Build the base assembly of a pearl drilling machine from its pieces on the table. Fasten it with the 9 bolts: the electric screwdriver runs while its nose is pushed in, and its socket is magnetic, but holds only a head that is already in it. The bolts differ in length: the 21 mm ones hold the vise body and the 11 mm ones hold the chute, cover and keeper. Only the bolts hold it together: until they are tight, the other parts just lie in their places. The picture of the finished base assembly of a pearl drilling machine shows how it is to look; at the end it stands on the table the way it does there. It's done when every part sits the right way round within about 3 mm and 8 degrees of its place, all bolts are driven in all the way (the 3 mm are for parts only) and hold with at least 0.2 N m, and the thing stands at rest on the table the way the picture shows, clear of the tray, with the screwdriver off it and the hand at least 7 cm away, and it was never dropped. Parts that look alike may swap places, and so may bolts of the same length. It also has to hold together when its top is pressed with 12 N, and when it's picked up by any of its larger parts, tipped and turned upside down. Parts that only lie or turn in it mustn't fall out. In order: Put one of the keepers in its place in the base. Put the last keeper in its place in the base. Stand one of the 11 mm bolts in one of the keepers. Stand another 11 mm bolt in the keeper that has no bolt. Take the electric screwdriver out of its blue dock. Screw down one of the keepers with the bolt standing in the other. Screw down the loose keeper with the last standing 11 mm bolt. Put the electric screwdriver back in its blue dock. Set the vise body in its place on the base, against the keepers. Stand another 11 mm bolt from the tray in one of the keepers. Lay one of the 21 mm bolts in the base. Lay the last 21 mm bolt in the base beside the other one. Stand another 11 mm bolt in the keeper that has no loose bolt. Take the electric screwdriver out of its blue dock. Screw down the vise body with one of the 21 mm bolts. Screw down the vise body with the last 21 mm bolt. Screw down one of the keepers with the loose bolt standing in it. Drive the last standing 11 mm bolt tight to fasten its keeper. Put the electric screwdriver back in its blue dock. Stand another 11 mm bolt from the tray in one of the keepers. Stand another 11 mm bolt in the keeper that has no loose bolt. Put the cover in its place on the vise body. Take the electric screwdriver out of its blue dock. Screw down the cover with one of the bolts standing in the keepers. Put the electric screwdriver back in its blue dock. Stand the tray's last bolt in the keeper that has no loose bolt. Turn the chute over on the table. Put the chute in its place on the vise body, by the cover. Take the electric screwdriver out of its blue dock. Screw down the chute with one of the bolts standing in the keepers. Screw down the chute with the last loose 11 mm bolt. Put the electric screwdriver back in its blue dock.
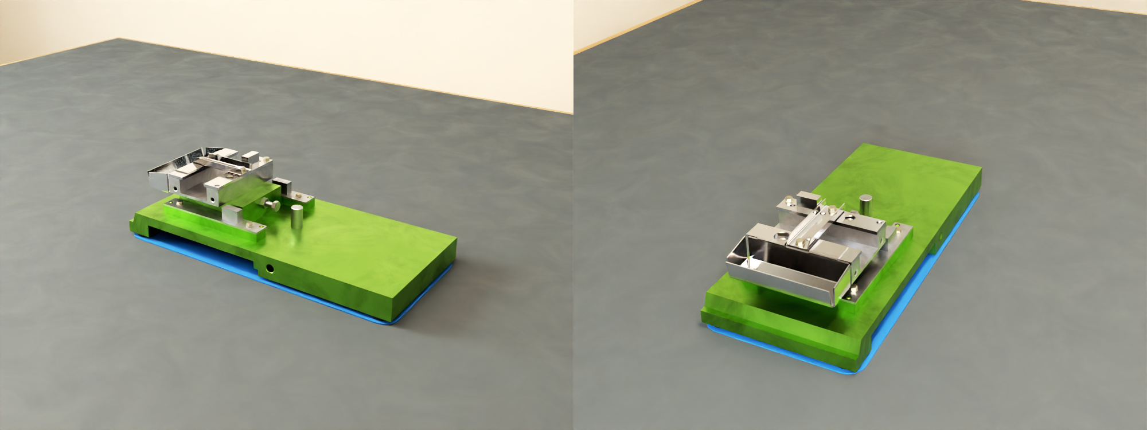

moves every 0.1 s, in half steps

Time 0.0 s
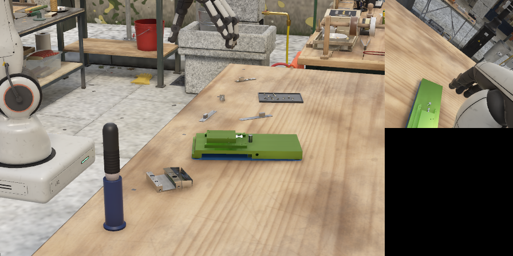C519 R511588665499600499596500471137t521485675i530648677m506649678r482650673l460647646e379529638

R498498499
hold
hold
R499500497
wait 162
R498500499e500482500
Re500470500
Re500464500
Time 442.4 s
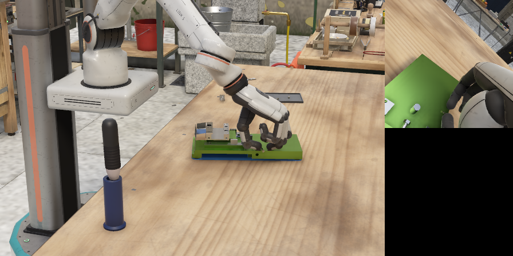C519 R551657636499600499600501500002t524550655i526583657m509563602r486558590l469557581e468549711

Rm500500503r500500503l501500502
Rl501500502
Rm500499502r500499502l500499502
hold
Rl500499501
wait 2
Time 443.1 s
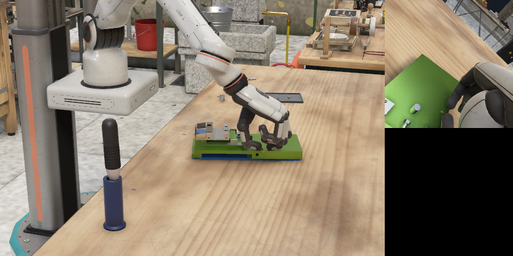C519 R551657636499600499600501500001t524550655i526583657m509561605r486557594l470555584e468549711

R500490500
R504472495
R507458488
R509458478
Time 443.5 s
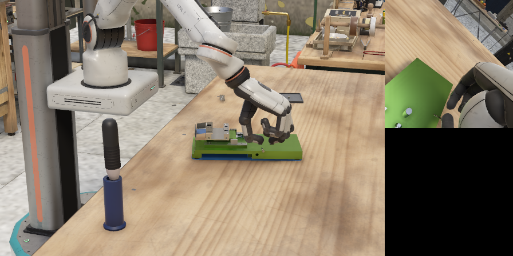C519 R552651633499600499600501500001t524550655i526583657m509561605r486557594l470555584e468549711

R510470467
R510480465
R507486473
R504492486
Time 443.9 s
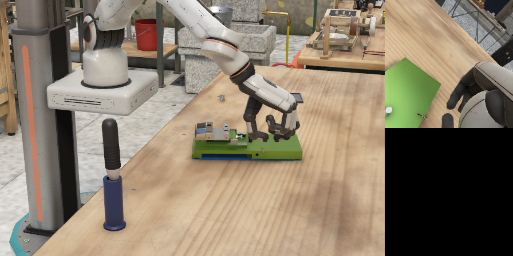C519 R554647627499600499600501500001t524550655i526583657m509561605r486557594l470555584e470554707

hold
hold
hold
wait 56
R500496504
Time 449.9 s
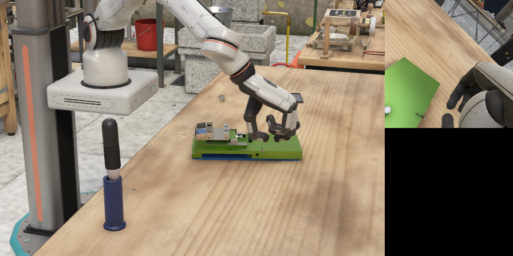C519 R554647626499600499600501500001t524550655i526583657m509561605r486557594l470555584e470555707

R513494525502498496500
R531490550502498494500
R541488572504502491500
R547488585507510488500
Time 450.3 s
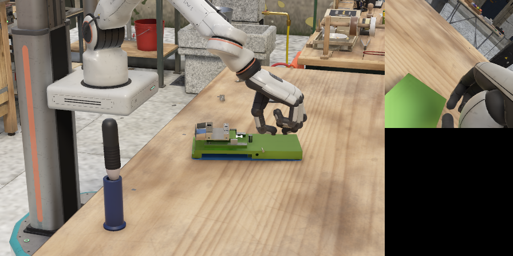C519 R562645638504600502600496499001t524550655i526583657m509561605r486557594l470555584e471550711

R548492592508514486500
R547494589506516485500
R544496590505516487500
R543498594507518488500
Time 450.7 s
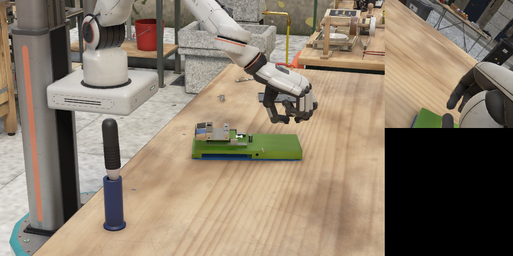C519 R573644658515599505598486486001t524550655i526583657m509561605r486557594l470555584e471540722

R539500597506518490500
R536498600503518493500
R532496605502518494500
R527496607502516496500
